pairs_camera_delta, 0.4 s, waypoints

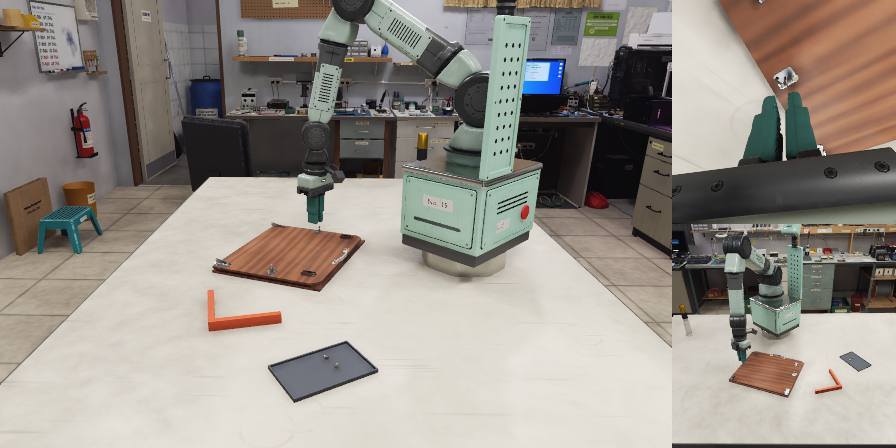R -55 -17 1364, -2 94 35, -60 27 -75, 10. Camera 487, 1 -94 -33

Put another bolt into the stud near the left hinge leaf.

position x=-1 y=+23 z=+8 rotation rx=-0.2 ry=+0.1 rz=-0.4
